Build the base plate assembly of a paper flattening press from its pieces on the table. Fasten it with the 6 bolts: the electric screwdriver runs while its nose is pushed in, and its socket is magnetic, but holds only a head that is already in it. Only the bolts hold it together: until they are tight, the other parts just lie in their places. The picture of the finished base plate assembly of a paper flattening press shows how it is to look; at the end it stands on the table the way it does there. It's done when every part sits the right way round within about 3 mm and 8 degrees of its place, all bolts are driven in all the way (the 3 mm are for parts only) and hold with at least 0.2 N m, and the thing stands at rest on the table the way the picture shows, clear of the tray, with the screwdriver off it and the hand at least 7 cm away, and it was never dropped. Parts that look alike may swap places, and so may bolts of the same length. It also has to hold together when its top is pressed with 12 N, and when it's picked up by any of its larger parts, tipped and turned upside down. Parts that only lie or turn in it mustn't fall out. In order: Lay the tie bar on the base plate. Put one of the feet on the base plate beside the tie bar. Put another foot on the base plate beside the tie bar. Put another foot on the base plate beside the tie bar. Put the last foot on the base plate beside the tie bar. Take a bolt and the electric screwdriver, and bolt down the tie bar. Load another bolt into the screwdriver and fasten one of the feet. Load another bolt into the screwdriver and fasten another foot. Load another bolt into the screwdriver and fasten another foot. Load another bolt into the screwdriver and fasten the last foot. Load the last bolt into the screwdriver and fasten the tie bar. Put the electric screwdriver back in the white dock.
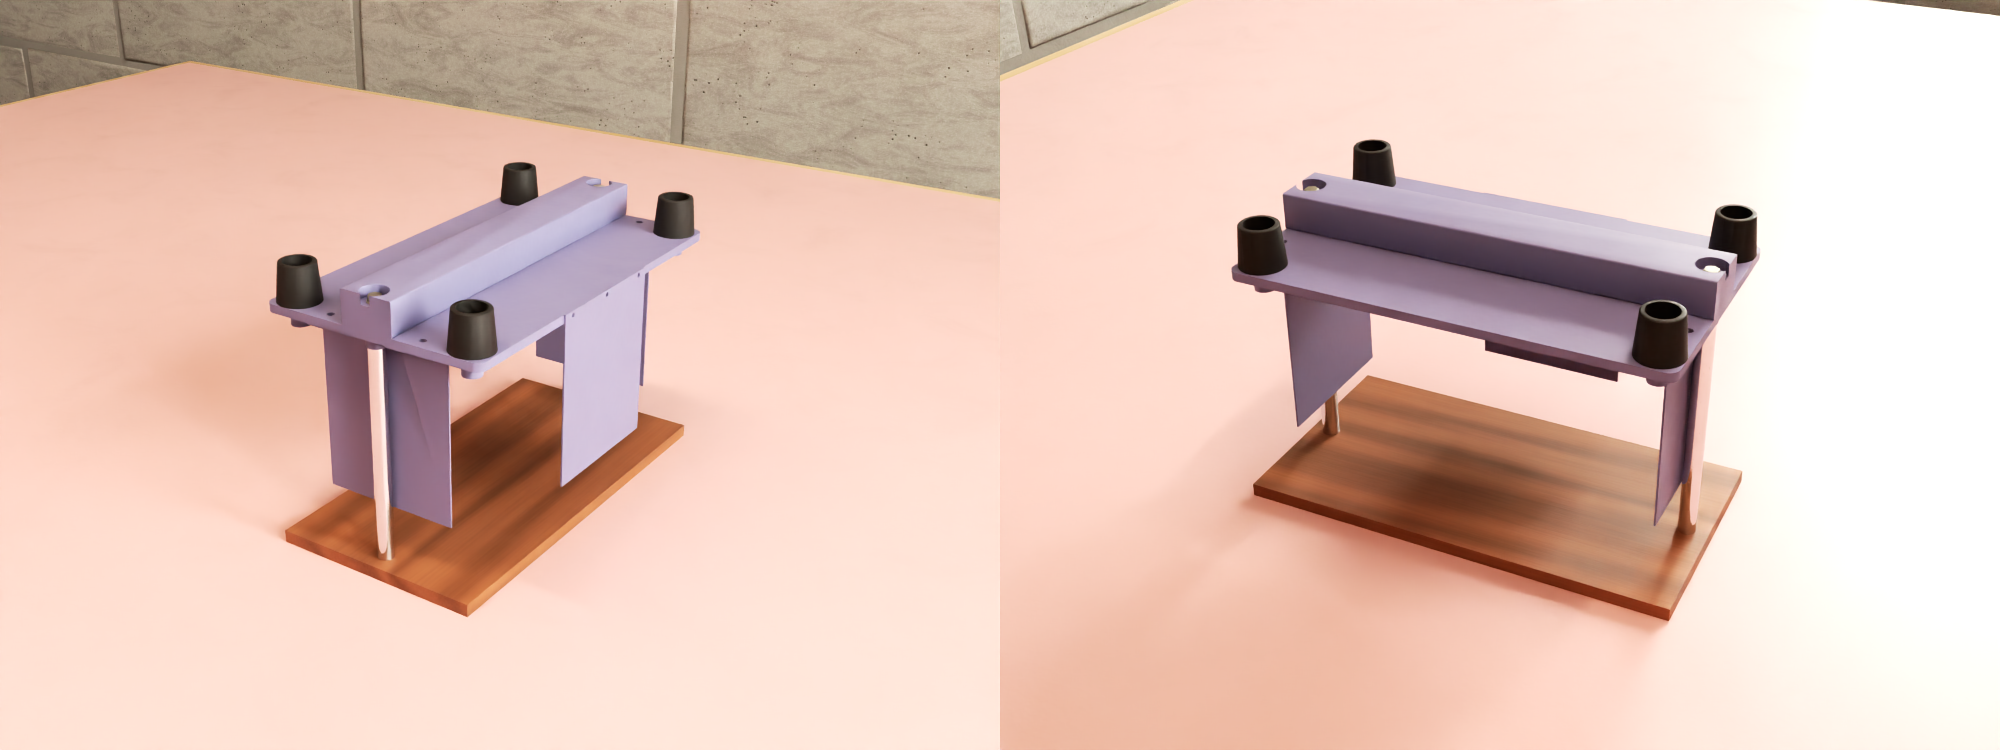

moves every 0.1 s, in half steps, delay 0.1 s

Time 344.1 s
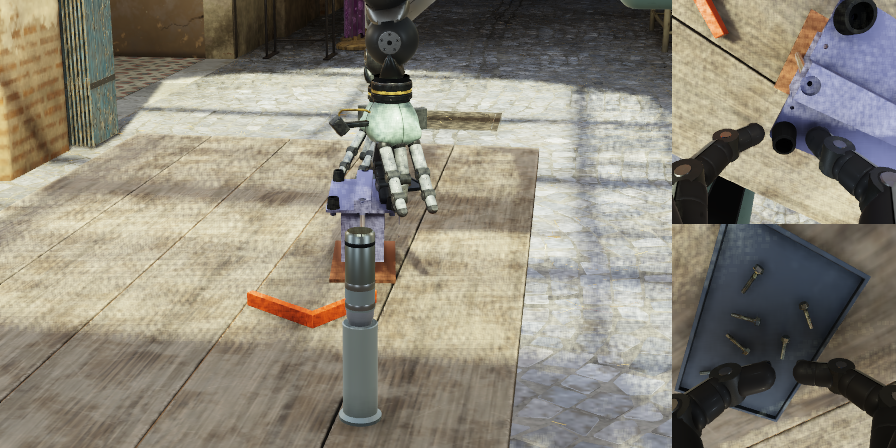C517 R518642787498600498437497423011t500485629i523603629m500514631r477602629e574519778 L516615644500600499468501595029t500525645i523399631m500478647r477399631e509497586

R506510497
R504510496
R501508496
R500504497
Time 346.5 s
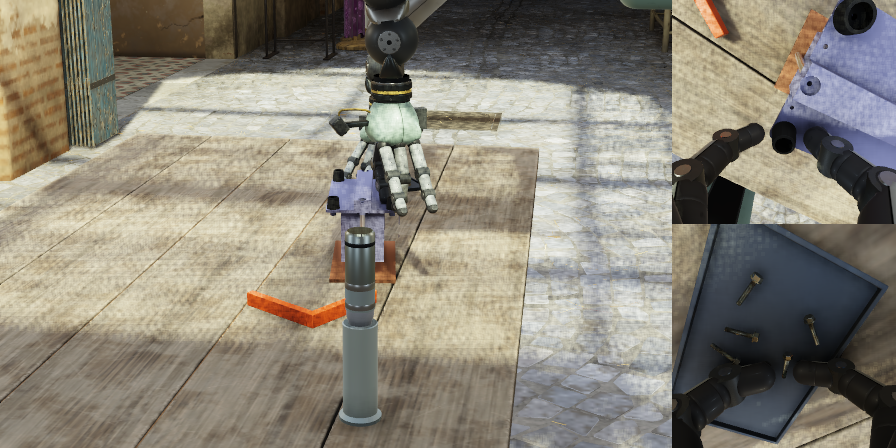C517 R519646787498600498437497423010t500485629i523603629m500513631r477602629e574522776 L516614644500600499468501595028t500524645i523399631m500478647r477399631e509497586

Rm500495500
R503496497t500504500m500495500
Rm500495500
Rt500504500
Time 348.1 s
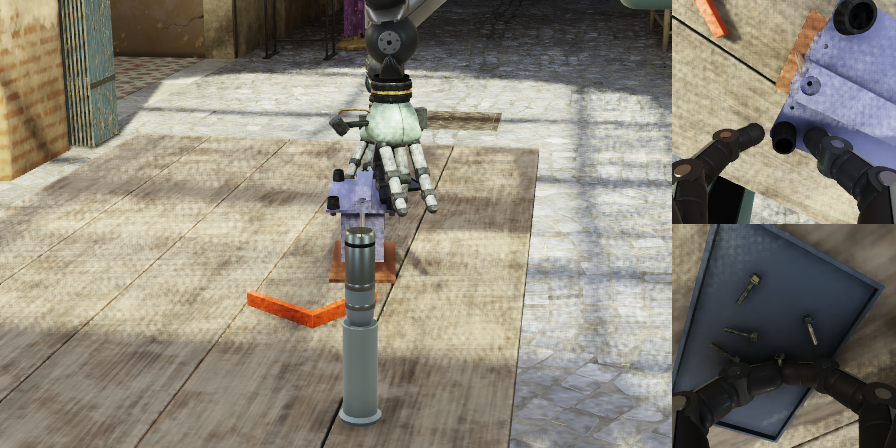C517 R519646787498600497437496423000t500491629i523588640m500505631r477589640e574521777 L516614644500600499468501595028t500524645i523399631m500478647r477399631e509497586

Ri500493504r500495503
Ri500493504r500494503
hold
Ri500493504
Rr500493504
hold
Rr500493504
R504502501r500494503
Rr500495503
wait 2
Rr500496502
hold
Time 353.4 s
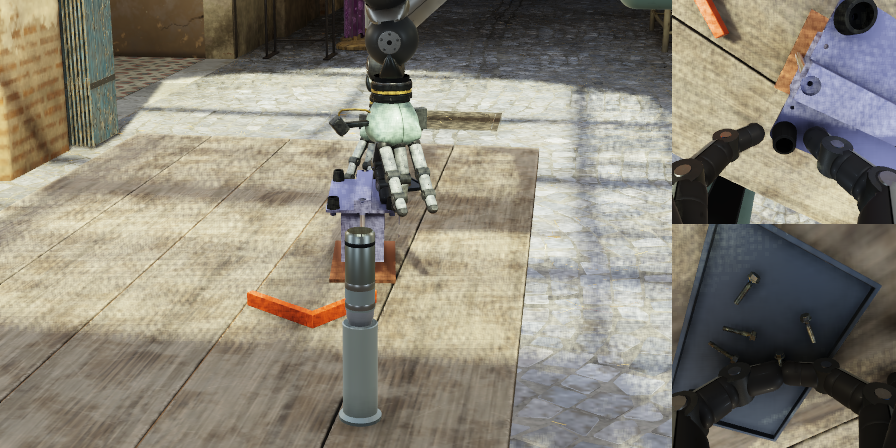C517 R519645787497600496437495423000t500491629i523586642m500505631r477584642e574521777 L516614644500600499468501595028t500524645i523399631m500478647r477399631e509497586

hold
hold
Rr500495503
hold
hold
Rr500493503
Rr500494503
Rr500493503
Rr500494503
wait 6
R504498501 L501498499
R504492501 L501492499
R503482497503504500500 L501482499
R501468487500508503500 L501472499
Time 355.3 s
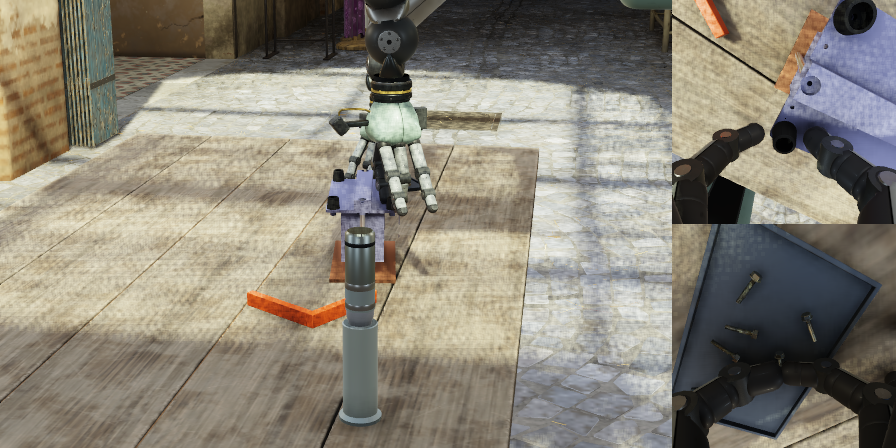C517 R519644787498600497437496423000t500491629i523583643m500505631r477581643e575520778 L516613644500600499468501595028t500524645i523399631m500478647r477399631e509496586

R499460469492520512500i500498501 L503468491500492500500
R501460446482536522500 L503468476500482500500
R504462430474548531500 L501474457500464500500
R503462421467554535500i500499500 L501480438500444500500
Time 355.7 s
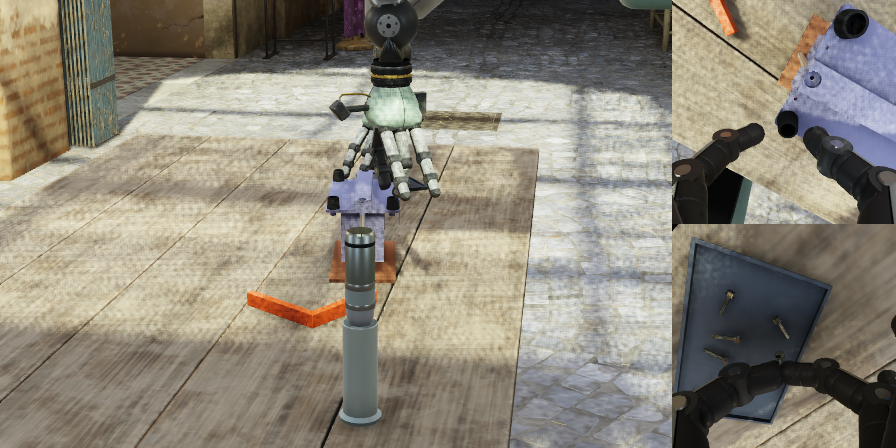C517 R518637779485598490424482438000t500491629i523580644m500505631r477578645e590517786 L516607641500600499459501591028t500524645i523399631m500478647r477399631e509492579

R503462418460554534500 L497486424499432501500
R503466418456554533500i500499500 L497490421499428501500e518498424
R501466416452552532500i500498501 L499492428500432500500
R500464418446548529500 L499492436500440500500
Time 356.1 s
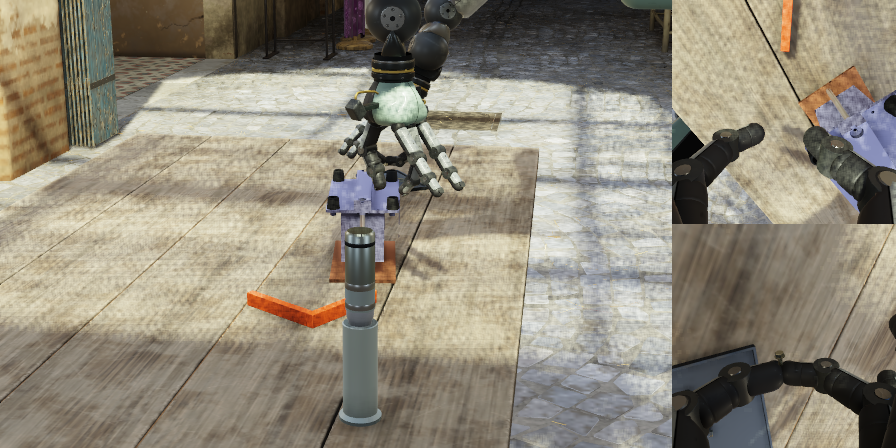C517 R518629761455586476415450482000t500491629i523579645m500505631r477578645e608517790 L515604626500600499419501559028t500524645i523399631m500478647r477399631e513492562

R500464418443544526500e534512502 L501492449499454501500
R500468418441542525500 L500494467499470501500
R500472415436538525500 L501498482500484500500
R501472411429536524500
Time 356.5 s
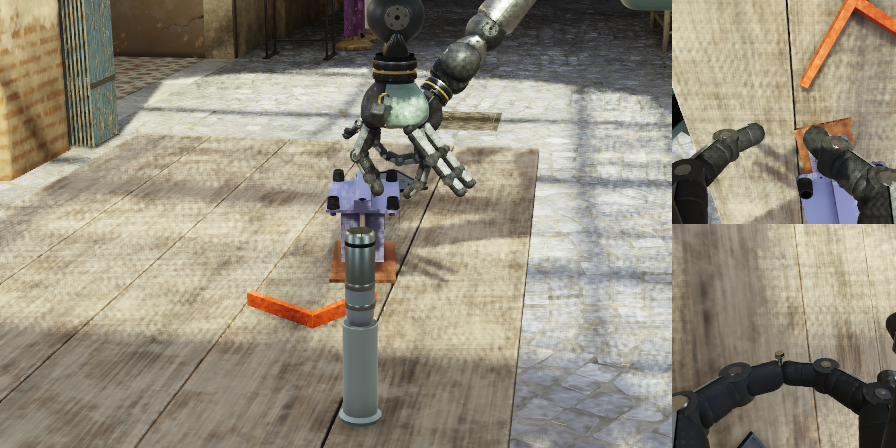C517 R517622743430562463428439533000t500491629i523577645m500505631r477578645e614521790 L515603617500600499405500532028t500524645i523399631m500478647r477399631e517492554

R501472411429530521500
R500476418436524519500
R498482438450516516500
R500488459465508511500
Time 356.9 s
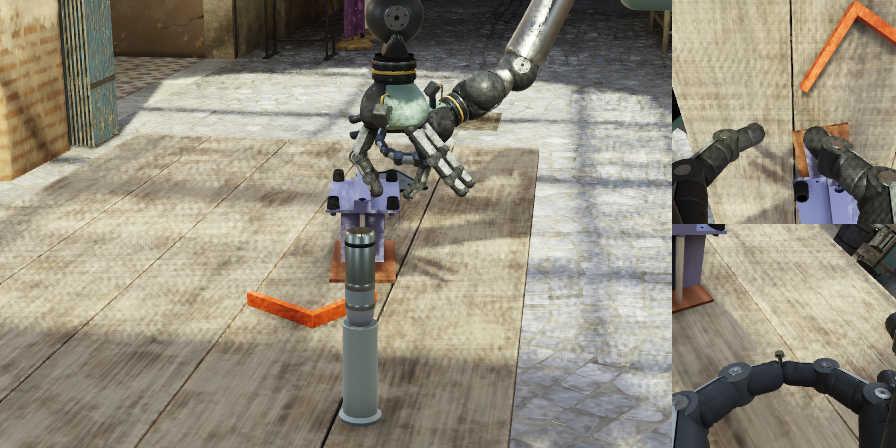C517 R516616725415531457447457573000t500491629i523577646m500505631r477578645e613534785 L515603616500600499405500531028t500524645i523399631m500478647r477399631e517492554

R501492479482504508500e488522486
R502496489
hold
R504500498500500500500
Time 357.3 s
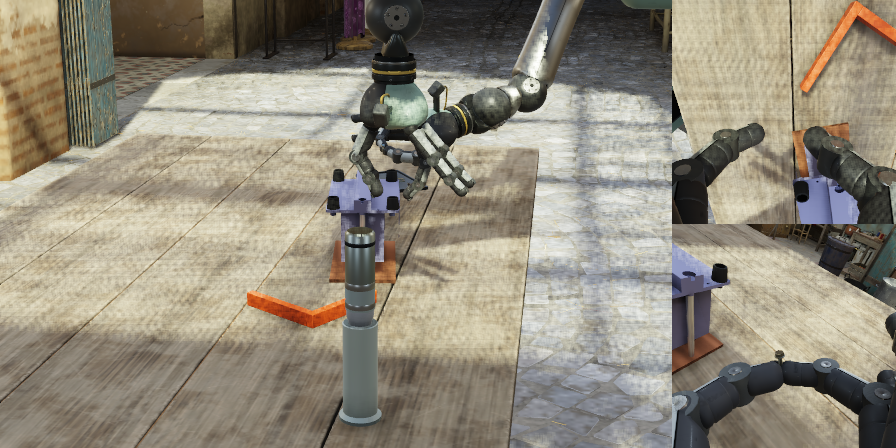C517 R516614722413522456451464579000t500491629i523577646m500505631r477578645e612537783 L515603616500600498405500531028t500524645i523399631m500478647r477399631e517492554

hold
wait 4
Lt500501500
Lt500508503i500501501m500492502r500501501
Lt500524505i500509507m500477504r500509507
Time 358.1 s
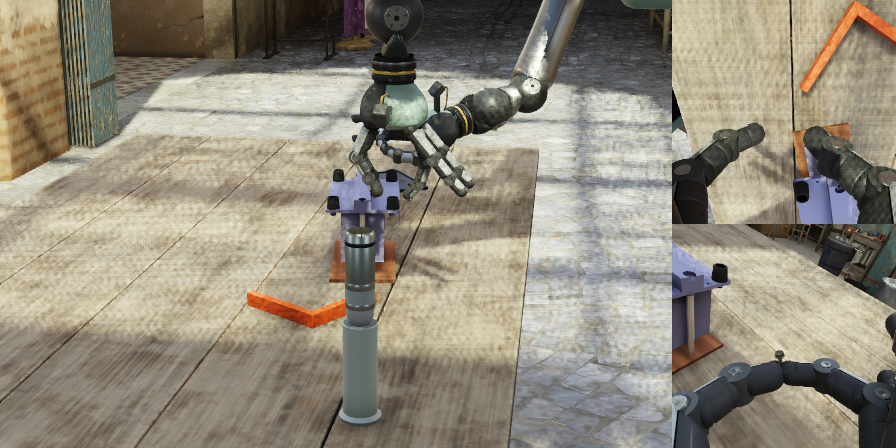C517 R516614722413522456451464579000t500491629i523577646m500505631r477578645e612537783 L515603616500600499405500531028t500524645i523399631m500478647r477399631e517492554

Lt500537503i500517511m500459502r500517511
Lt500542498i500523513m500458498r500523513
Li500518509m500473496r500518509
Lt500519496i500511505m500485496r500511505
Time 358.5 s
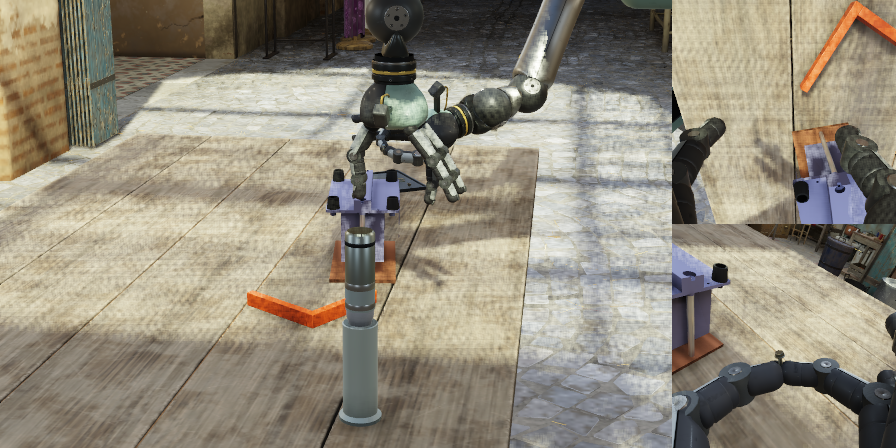C517 R516614722413522456451464579000t500491629i523577646m500505631r477578645e612537783 L515603616500600499405500531107t500561649i523419643m500436650r477419643e517492554

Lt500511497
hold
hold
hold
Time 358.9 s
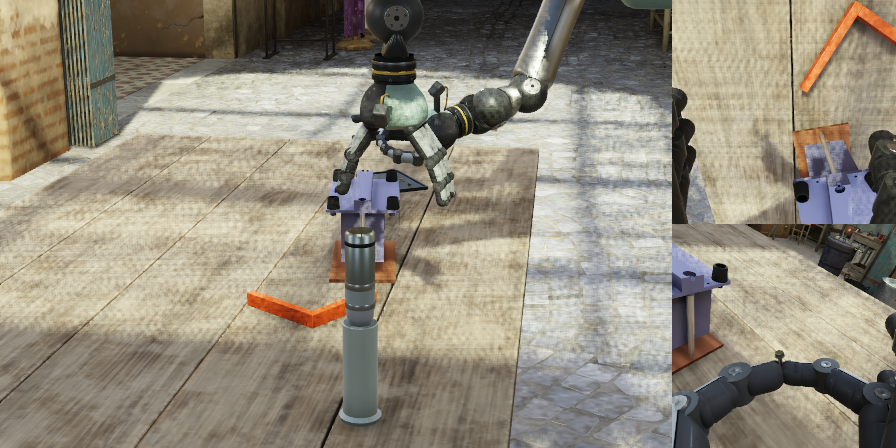C517 R516614722413522456451464579000t500491629i523577646m500505631r477578645e612537783 L515603616500600499405500531126t500575645i523426646m500427647r477426646e517492554

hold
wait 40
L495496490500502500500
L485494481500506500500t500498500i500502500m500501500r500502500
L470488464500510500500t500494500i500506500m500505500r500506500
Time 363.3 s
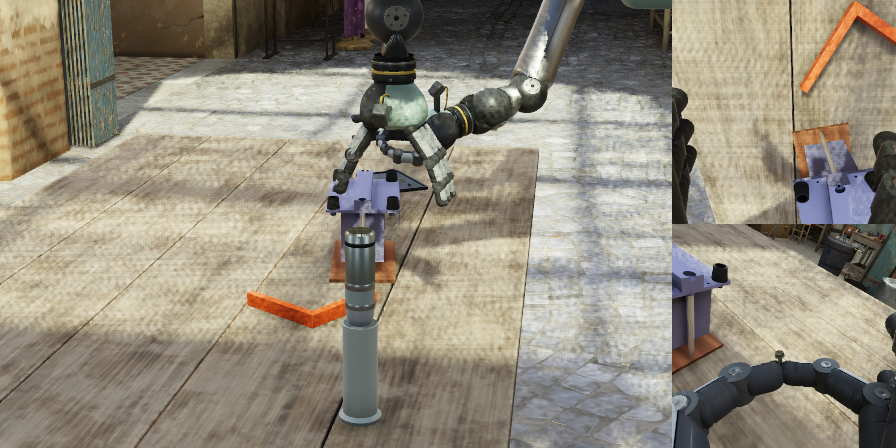C517 R516614722413522456451464579000t500491629i523577646m500505631r477578645e612537783 L514603615500600498405500532126t500576645i523426646m500427647r477426646e518492552

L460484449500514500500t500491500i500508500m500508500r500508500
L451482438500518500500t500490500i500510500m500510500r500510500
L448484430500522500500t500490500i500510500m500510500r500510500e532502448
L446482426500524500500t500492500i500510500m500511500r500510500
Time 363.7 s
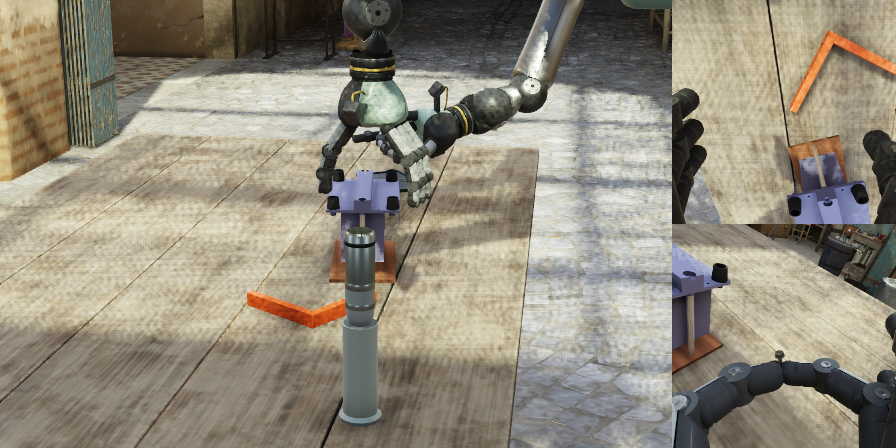C517 R516614722413522456451464579000t500491629i523577646m500505631r477578645e612537783 L504599604500600498410501543111t500566646i523437647m500437647r477437647e524490542

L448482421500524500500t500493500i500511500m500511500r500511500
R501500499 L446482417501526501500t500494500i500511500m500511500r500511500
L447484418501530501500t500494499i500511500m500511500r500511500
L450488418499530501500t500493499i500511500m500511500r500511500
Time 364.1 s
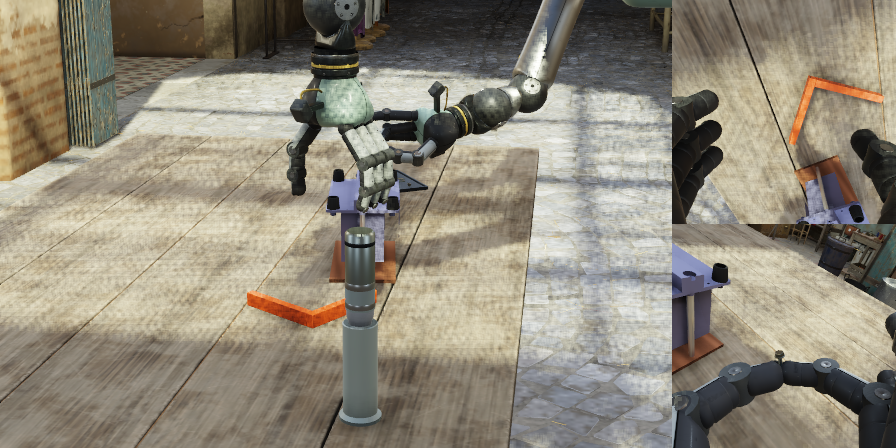C517 R516614721413522456451464579000t500491629i523577646m500505631r477578645e612537783 L492596587500600500420500560090t500558646i523450647m500450647r477450647e531489533

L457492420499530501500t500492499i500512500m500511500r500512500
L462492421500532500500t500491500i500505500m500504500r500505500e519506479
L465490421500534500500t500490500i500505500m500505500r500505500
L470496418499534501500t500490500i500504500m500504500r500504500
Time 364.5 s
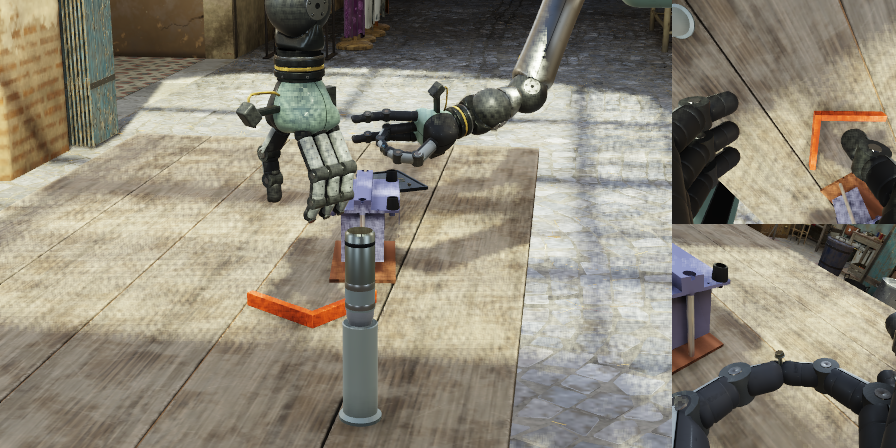C517 R516614721413522456451464579000t500491629i523577646m500505631r477578645e612537783 L483594569500600500436500577072t500549645i523460647m500460647r477460647e536490528

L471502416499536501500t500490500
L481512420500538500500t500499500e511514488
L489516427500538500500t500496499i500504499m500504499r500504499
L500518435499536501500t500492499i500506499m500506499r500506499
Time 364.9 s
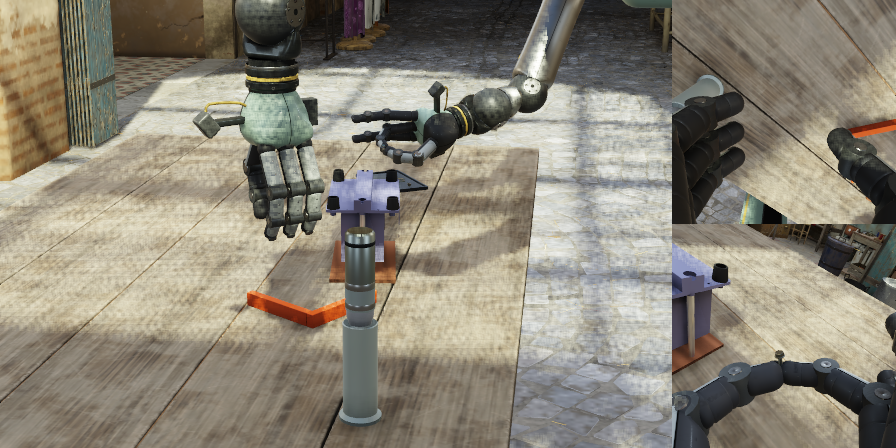C517 R516614721413522456451464579000t500491629i523577646m500505631r477578645e612537783 L477596551500600500459500591060t500542645i523464647m500464647r477464647e539492525

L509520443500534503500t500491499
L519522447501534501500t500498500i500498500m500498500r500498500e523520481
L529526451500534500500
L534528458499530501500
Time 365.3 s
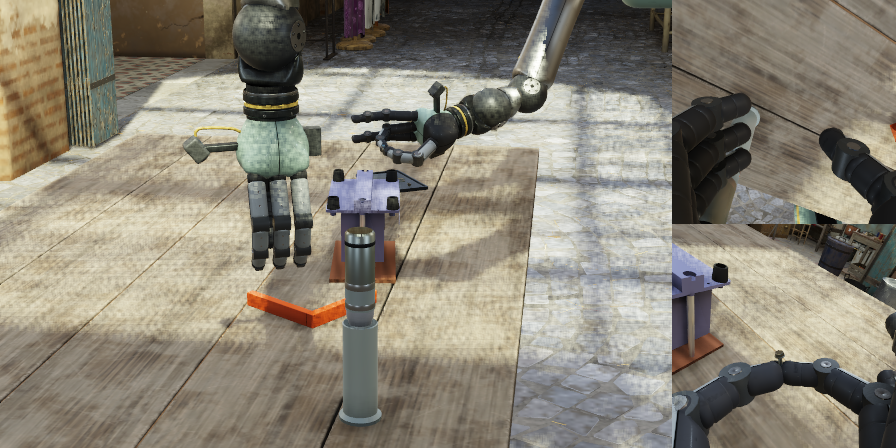C517 R516614721413522456451464579000t500491629i523577646m500505631r477578645e612538784 L480601539500600501485499599051t500535644i523467646m500467646r477467646e544495521

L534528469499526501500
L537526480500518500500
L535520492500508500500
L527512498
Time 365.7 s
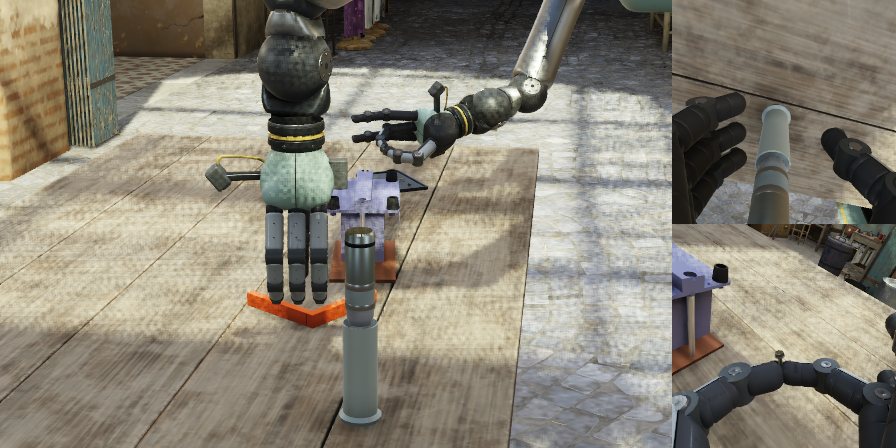C517 R516614721413522456451464579000t500491629i523577646m500505631r477578645e612538784 L487607533499600501501499600054t500537645i523465646m500465646r477465646e549497517

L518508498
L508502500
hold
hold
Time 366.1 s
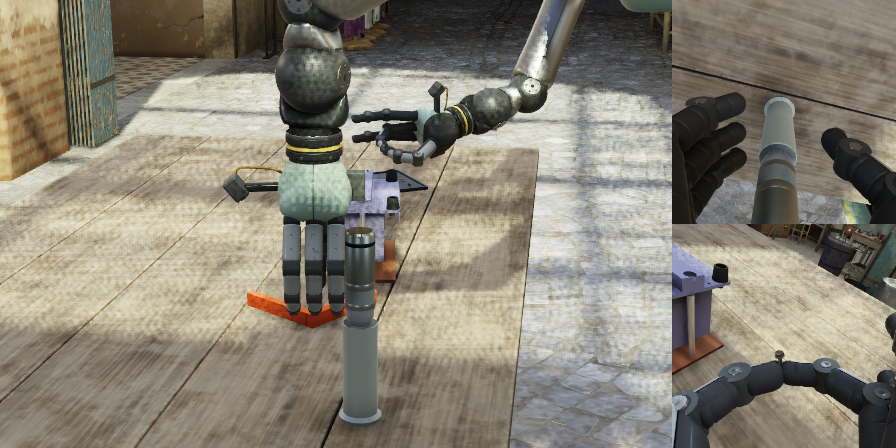C517 R516614721413522456451464579000t500491629i523577646m500505631r477578645e612538784 L490609532499600500501500600055t500537645i523465646m500465646r477465646e551498516

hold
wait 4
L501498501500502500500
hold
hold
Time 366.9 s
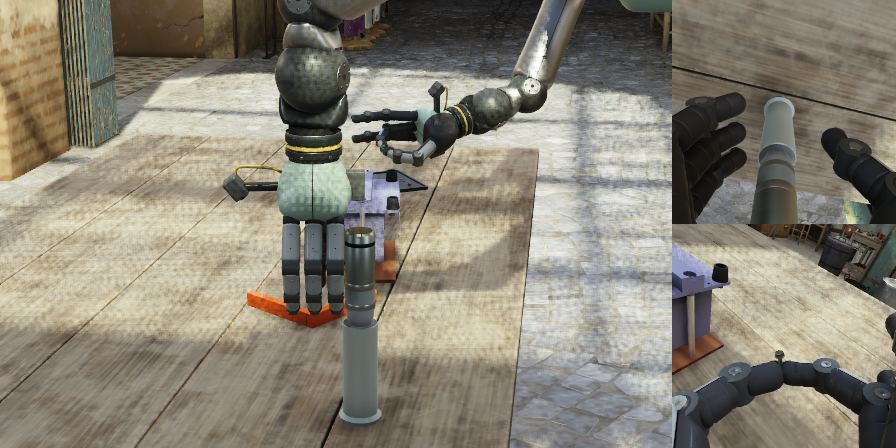C517 R516614721413522456451464579000t500491629i523577646m500505631r477578645e612538784 L490609532500600500502500600055t500537645i523465646m500465646r477465646e551497516

L503498500
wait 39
L518500501
L537502501
L545506501
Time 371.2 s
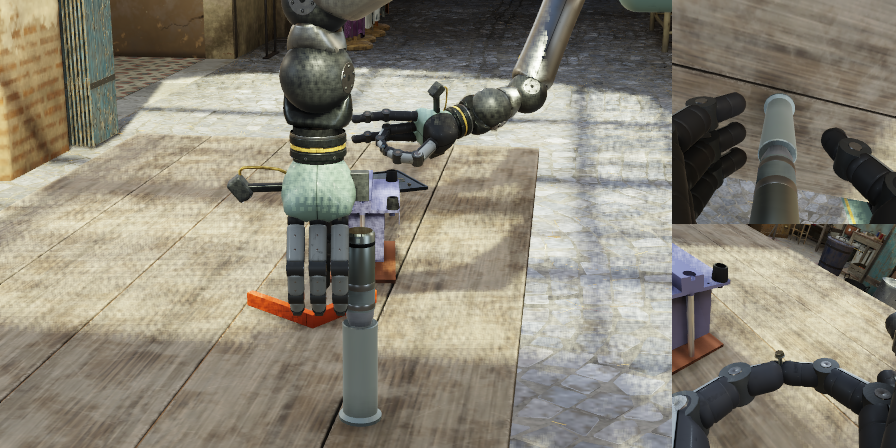C517 R516614721413522456451464579000t500491629i523577646m500505631r477578645e612538784 L493609532500600500502500600055t500537645i523465646m500465646r477465646e554498514

L543510501
L535512500
L525510499
L516508501
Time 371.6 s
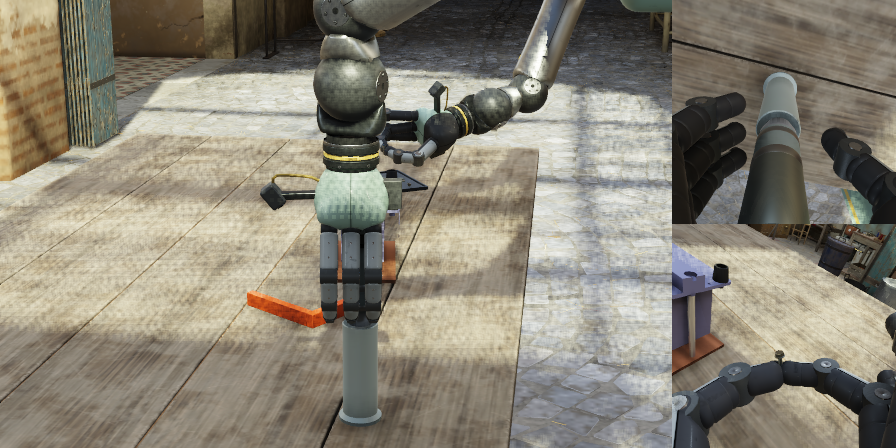C517 R516614721413522456451464579000t500491629i523577646m500505631r477578645e612538784 L500612532499600500502500600055t500537645i523465646m500465646r477465646e559499512

L507508501
L504506501
L503504500
L503502500
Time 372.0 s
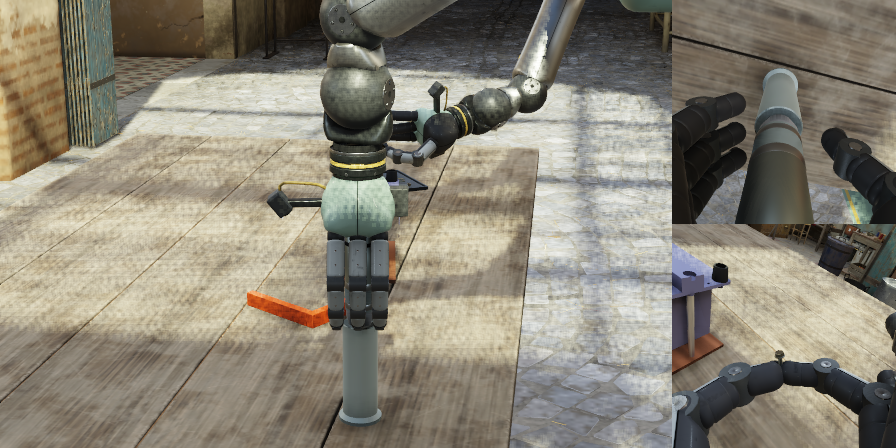C517 R516614721413522456451464579000t500491629i523577646m500505631r477578645e612538784 L501614532500600500502500600055t500537645i523465646m500465646r477465646e559500512

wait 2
Lt500498500i500502500m500502500r500502500
Lt500495500i500504500m500505500r500504500
hold
Lt500495500i500504500m500505500r500504500
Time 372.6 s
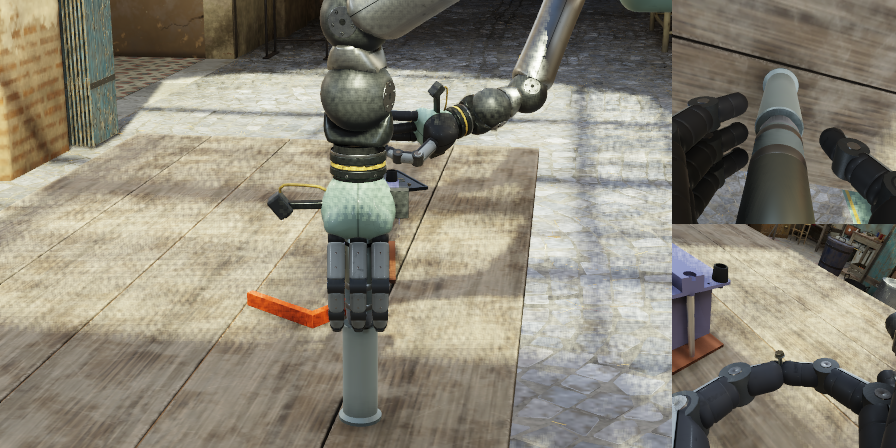C517 R516614721413522456451464579000t500491629i523577646m500505631r477578645e612538784 L501614532500600500502500600048t500534645i523468646m500468646r477468646e559500512

Lt500495500i500504500m500505500r500504500
Lt500495500i500504500m500505500r500504500
Lt500495500i500504500m500505500r500504500
Lt500495500i500504500m500505500r500504500
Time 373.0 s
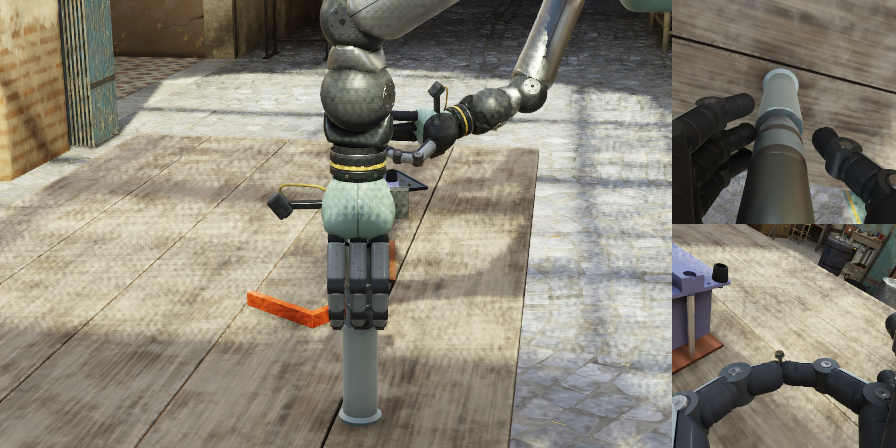C517 R516614721413522456451464579000t500491629i523577646m500505631r477578645e612538784 L501614532500600500502500600038t500529645i523472646m500473646r477472646e559500512

Lt500495500i500504500m500504500r500504500
Lt500495500i500504500m500499500r500504500
Lt500495500i500504500m500499500r500504500
Lt500496500i500504500r500504500
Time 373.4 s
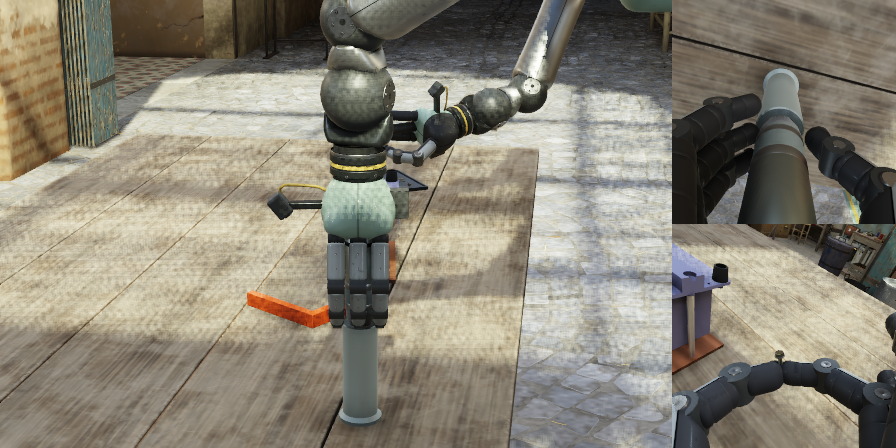C517 R516614721413522456451464579000t500491629i523577646m500505631r477578645e612538784 L501614532500600500502500600032t500523645i523476646m500474647r477476646e559500512

Lt500496500i500504500r500504500
Lt500496500i500504500r500504500
Lt500496500i500504500r500504500
Lt500501500i500504500r500504500
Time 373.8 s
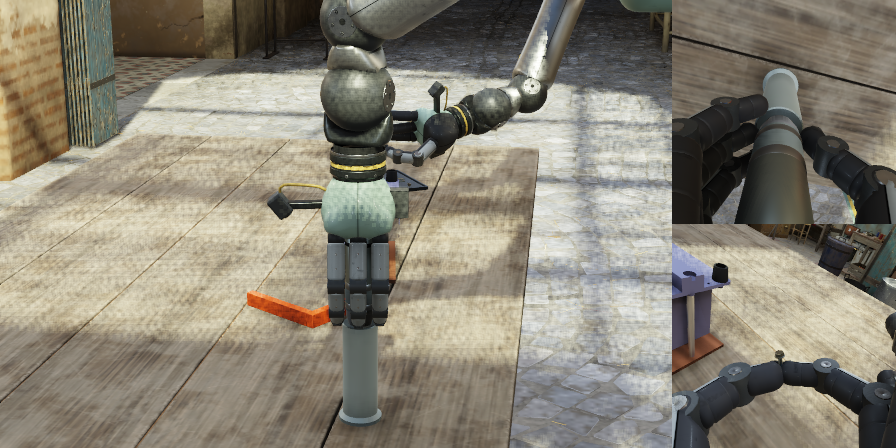C517 R516614721413522456451464579000t500491629i523577646m500505631r477578645e612538784 L501614532500600501502499600029t500520645i523481646m500473647r477481646e559500512

Li500504501r500504501
Li500504501r500504501
Li500504500r500504500
Li500506500r500506500
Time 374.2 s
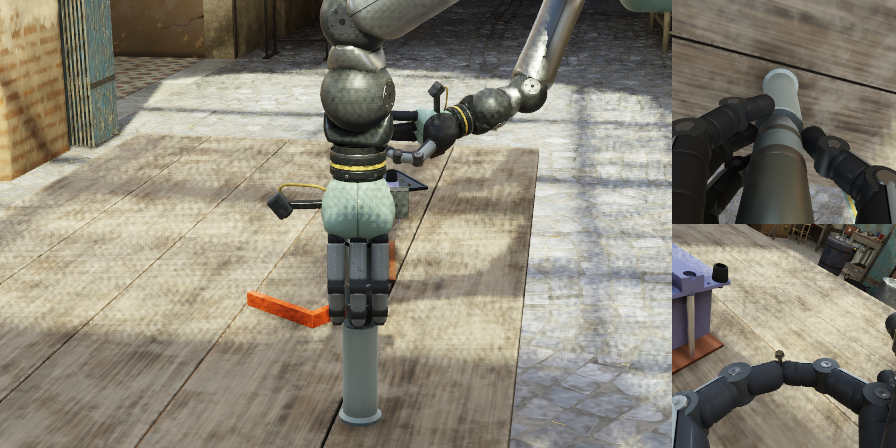C517 R516614721413522456451464579000t500491629i523577646m500505631r477578645e612538784 L501614532500600500502500600030t500521645i523485647m500473647r477485647e559500512

Li500506500r500506500
Li500505500r500505500
Li500506500r500506500
Lt500498500i500502499m500501500r500502499
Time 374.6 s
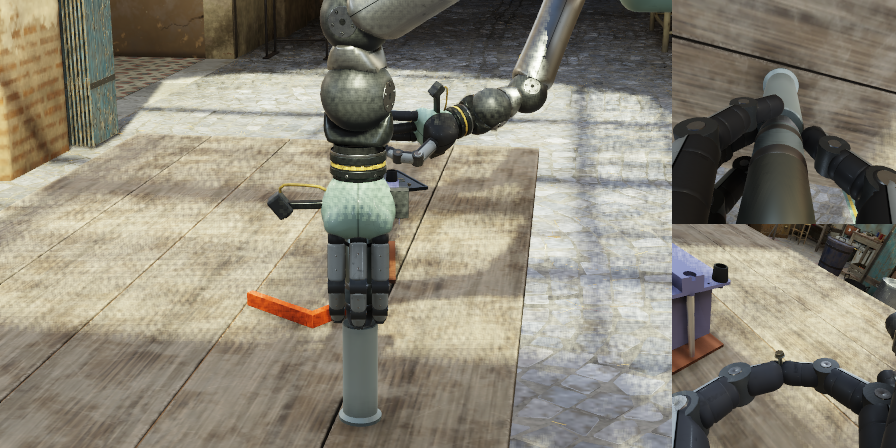C517 R516614721413522456451464579000t500491629i523577646m500505631r477578645e612538784 L501614532500600500502500600030t500521645i523492647m500473647r477491647e559500512

Lt500484494i500508496m500509498r500509496
Lt500472487i500513493m500516495r500515492
Rm500494496 Lt500467482i500516492m500520494r500518491
Li500511494m500521493r500512494
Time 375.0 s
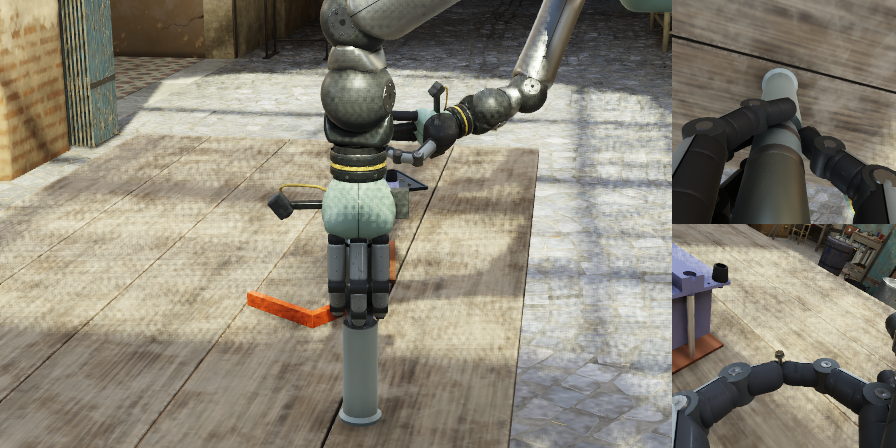C517 R516614721413522456451464579000t500491629i523577646m500505631r477578645e612538784 L501614533500600501502499600024t500516644i523504641m500474646r477500643e559500512

Li500506497m500524492r500507497
Li500502500r500505499
Li500500501
Lr500505498
Li500501500
Lt500470482i500502499r500504498
hold
Lm500525491
Lr500503499
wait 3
Lr500503499
Li500502498
Lr500502499
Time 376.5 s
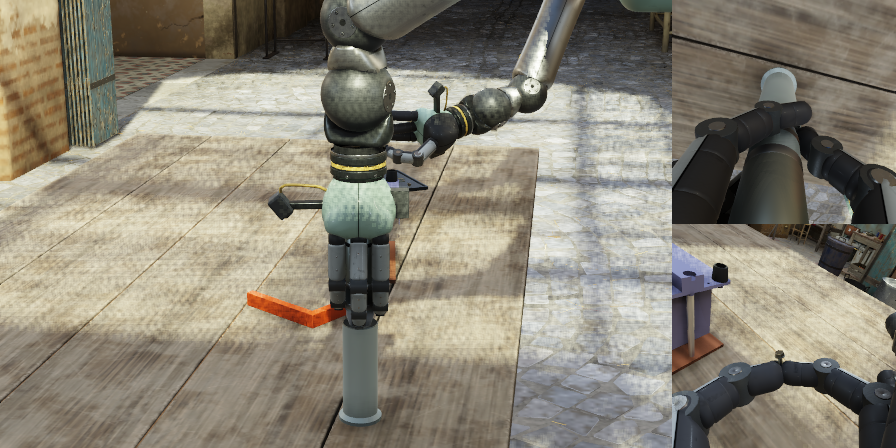C517 R516614721413522456451464579000t500491629i523577646m500505631r477578645e612538784 L501614533500600501502499600024t500515644i523509639m500474646r477500645e559500512

hold
Li500501500
Lr500502500
hold
Lm500526491
Li500502499
Lr500501499
hold
Lr500501500
hold
Lm500526490
Lr500501500
hold
hold
hold
Lr500500501
hold
hold
hold
hold
Li500502498
hold
hold
Li500501500
hold
Lm500527490
hold
hold
Lr500499500
hold
hold
hold
Lr500499501
hold
Lm500527489
hold
hold
hold
hold
hold
Lr500498501
Li500501499
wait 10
Lm500528489
hold
Lr500497502
hold
hold
Lr500498501
hold
hold
hold
hold
hold
hold
Li500500501
hold
Li500501500m500528488
hold
Li500501498
hold
Li500501499
hold
hold
hold
hold
hold
hold
hold
Lr500497501
hold
Li500500501
hold
Li500501500
Li500501499
hold
Lr500497502
hold
hold
hold
Lr500498501
hold
hold
hold
hold
hold
hold
hold
hold
Lm500529488
hold
hold
hold
Lt500471483
hold
hold
hold
hold
hold
hold
R501498501499500501500 L501492496
R501498501496498504500 L501486496
R500500503492494512500 L498472496
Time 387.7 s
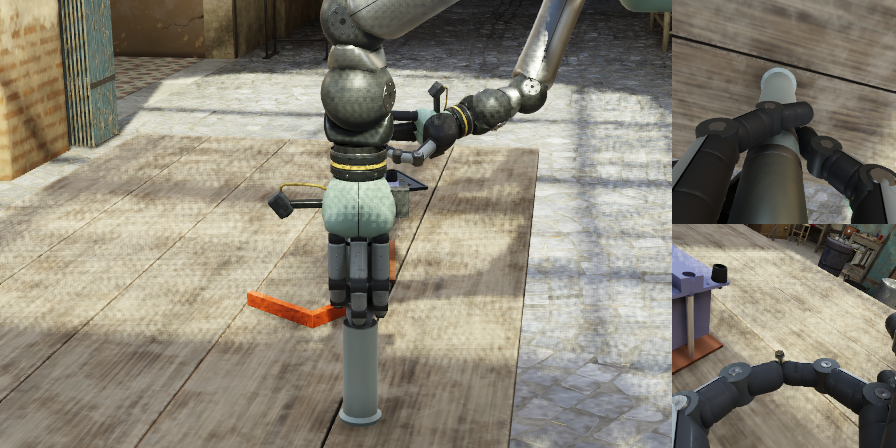C517 R516614722413520455451464579000t500491629i523577646m500505631r477578645e612538783 L501613533500600501502499600024t500515644i523509639m500473646r477499646e560500511

R499502504487490520500 L500456497
R500502506483488528500 L500446500
R502502507481488532500 L500444500
R502502504485490525500 L500444500
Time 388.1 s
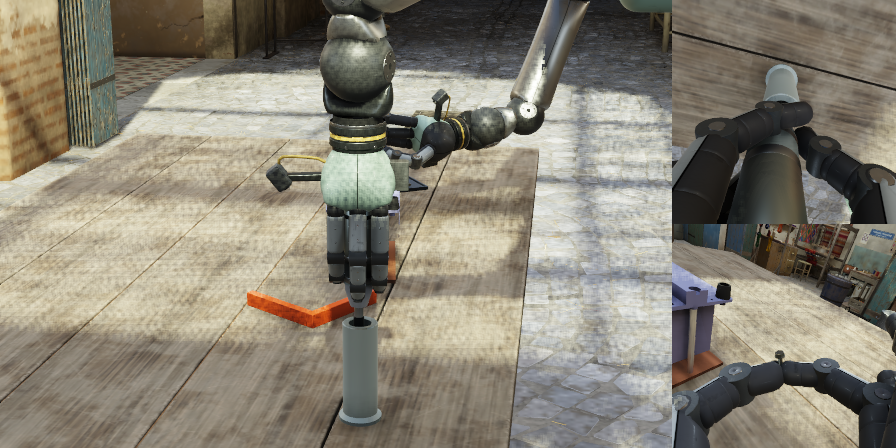C517 R515614722415498447451464579000t500491629i523577646m500505631r477578645e610549777 L501603532499600501502499600024t500514643i523509639m500473646r477499646e563499510

R503502503491492516500 L503444500
R503500503495496509500 L504442501
L504440501
L505444507499498499500
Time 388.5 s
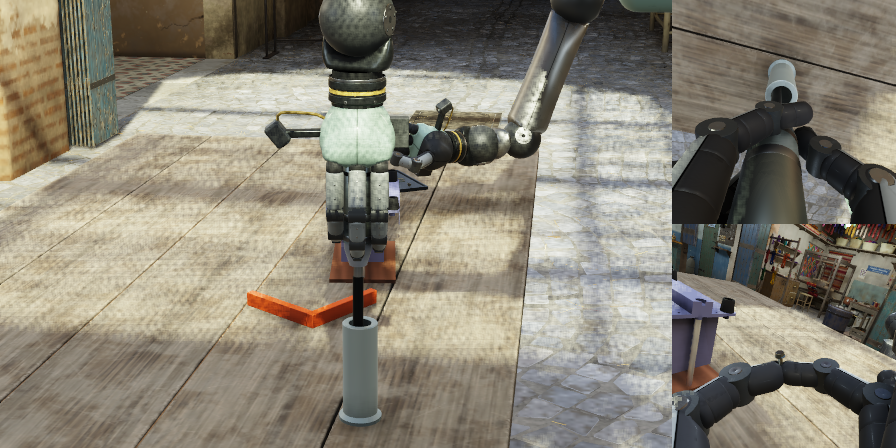C517 R515614723418490444450464579000t500491629i523577646m500505631r477578645e610554772 L501591532499600501502499600024t500514643i523509639m500473646r477499646e567498508

L503448514500494500500
R501500501 L504458531504484498500
L502472551508468494500
L501486575512454492500
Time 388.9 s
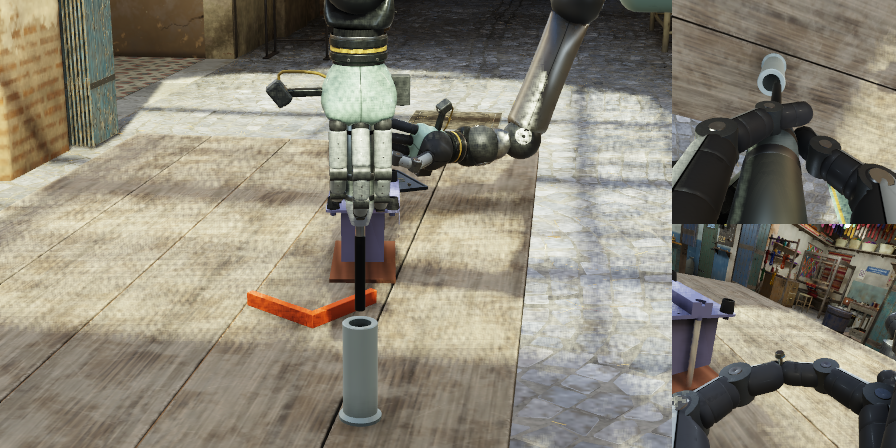C517 R515614723418490444451464579000t500491629i523577646m500505631r477578645e610554772 L501583538501600504489496599024t500514643i523509639m500473646r477498646e566497509

L505494592515442490500m500530487
L508498600517436488500
L507498604516434485500
L504500605516434482500t500473484
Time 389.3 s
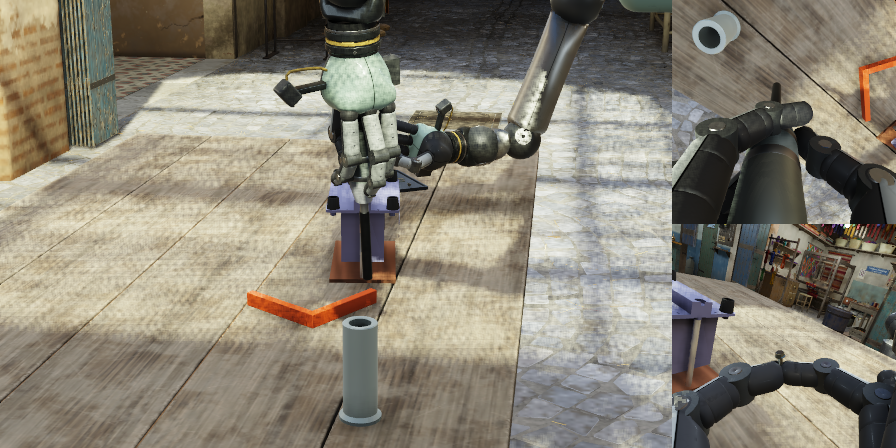C517 R515614723418490444451464579000t500491629i523577646m500505631r477578645e610554772 L502583560505599516445489583024t500514643i523509639m500472646r477498646e559496512

L502502600515434481500
L500500603515434478500e457492523
L500500603513436477500
L502500603513436474500
